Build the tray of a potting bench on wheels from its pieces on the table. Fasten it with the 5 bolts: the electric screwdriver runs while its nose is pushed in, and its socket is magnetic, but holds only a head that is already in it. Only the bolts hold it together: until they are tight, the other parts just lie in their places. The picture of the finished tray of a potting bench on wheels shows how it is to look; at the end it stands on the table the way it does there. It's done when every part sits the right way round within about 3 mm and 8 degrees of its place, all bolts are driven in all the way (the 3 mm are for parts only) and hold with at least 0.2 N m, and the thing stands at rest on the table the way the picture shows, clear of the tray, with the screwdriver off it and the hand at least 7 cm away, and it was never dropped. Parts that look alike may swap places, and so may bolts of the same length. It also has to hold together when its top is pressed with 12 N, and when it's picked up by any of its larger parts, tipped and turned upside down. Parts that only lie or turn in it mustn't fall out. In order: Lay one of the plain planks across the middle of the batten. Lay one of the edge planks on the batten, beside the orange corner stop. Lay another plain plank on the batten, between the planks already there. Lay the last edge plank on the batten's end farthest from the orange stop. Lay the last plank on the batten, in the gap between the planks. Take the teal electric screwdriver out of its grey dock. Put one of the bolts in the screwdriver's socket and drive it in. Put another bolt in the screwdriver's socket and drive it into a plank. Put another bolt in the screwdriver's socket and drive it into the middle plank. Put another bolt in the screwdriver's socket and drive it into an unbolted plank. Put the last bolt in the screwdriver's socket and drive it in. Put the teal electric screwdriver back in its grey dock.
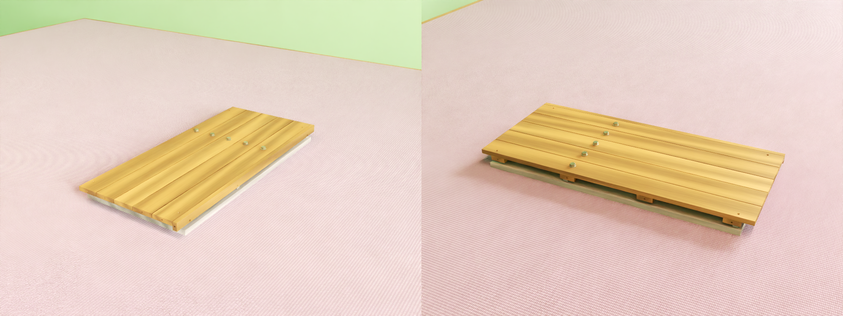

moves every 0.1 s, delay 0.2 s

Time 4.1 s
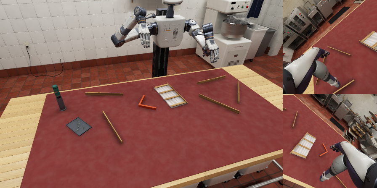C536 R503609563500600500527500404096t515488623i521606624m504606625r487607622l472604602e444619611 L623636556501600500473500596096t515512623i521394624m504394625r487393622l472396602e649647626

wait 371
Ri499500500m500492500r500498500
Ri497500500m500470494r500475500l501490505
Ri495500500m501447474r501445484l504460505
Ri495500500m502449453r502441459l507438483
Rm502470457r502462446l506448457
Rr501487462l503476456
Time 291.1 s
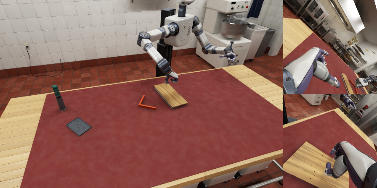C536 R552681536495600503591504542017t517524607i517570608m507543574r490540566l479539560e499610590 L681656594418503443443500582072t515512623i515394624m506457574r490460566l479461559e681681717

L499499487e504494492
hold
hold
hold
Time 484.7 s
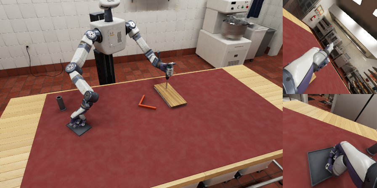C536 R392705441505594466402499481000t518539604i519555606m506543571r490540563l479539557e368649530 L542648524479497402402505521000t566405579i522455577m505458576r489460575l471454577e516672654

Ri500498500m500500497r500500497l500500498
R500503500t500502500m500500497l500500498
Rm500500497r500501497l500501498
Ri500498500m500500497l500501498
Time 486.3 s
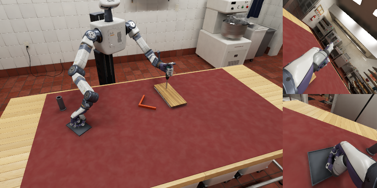C536 R393705441506594466402499481000t518540605i519553607m506545563r490543556l478542551e371655533 L542648524479497402402505521000t566405579i522455577m505458576r489460575l471454577e516672654

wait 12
Rt499504499
hold
hold
hold
hold
hold
hold
hold
R499503500 L499498499
R499500500 L500492499
R499497500 L499485500
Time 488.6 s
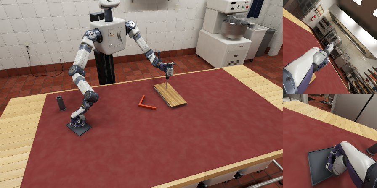C536 R392705441506594466402499481000t518541605i519553607m506545563r490543556l478542551e372655533 L542648524479497402402505521000t566405579i522455577m505458576r489460575l471454577e516672654

R499493499 L496476500e513488499
R499489499t500503498i501496498 L491468500
R500485500 L485460500e515483495
R501483501500499499500 L480456501
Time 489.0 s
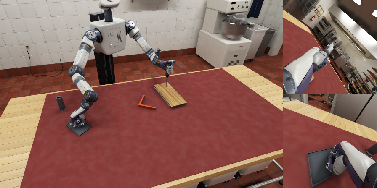C536 R392704440505594466402499481000t518541605i519554607m506545563r490543556l478542551e371655533 L541642524479497402402505521000t566405579i522455577m505458576r489460575l471454577e518670654

R502481503499497499500 L479457500e512482491
R503479505498495500500 L481460500
R508481508497494500500 L482464499e507483489
R513483511496494499500 L483468499
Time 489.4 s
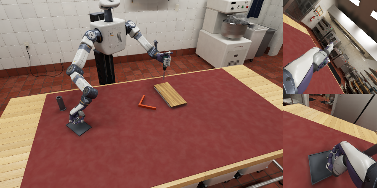C536 R393697441507594466402500479000t518541605i519554607m506545563r490543556l478542551e369654532 L534626524479497402402505520000t566405579i522455577m505458576r489460575l471454577e523664651

R516487514496494498500 L484470499e504485489
R517488515496494498500 L486472500
R517489515496493499500 L486471501500500500500e504486489
R517491515496492499500 L487471501
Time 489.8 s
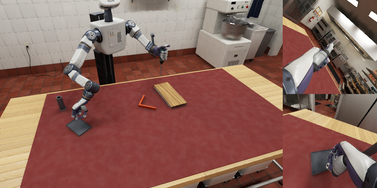C536 R398690445511592462404499471000t518541605i519554607m506545563r490543556l478542551e363653534 L527613524479497402402505521000t566405579i522455577m505458576r489460575l471454577e525658647

R518493515496492498500 L486470500
R518494516495492498500 L486471499e501483487
R518495516495491498500 L486474499
R517496516495491497500 L486475499
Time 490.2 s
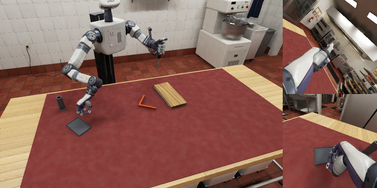C536 R405687451517589458408499461000t518541605i519554607m506545563r490543556l478542551e359654536 L522602524479496402402505521000t566405579i522455577m505458576r489460575l471454577e525653642

R516497515495491497500e487498504 L486476499e499486487
R516497515495491497500 L487476499
R516497515495490497500 L489478498
R517496515495490496500 L491481499e499487491
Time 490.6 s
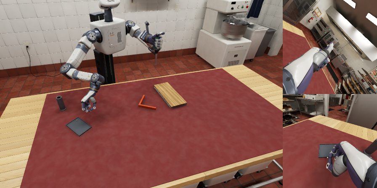C536 R412685457525585454413499451000t518541605i519554607m506545563r490543556l478542551e355654538 L517593524479496402402505520000t566405579i522455577m505458576r489460575l471454577e525648637

R516496514496490496500 L492483499
R516495514495490496500 L492485500
R516495513495490497500 L493487500
R515495513495489496500t501503498 L495490500
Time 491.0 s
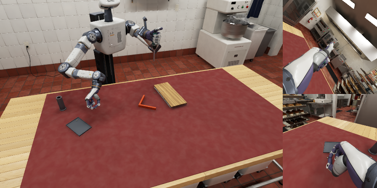C536 R419684462534581453419499441000t518541605i519554607m506545563r490543556l478542551e350654540 L514586523479496402402505520000t566405579i522455577m505458576r489460575l471454577e524643633

R515496513496489496500 L497492500
R515497513496489495500 L498494500
R514497513496490495500 Le502496500
R514497513495490495500t501504498
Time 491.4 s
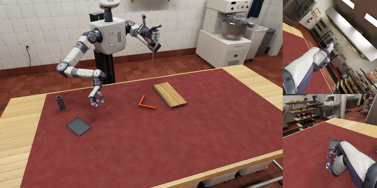C536 R425682467544576453429499430000t518540605i519553607m506545563r490543556l478542551e346653542 L512582523479496402402505520000t566405579i522455577m505458576r489460575l471454577e524640631

R514497514496490495500
R514497514496489495500e489493503
R514497512496489494500
R514497512496489494500
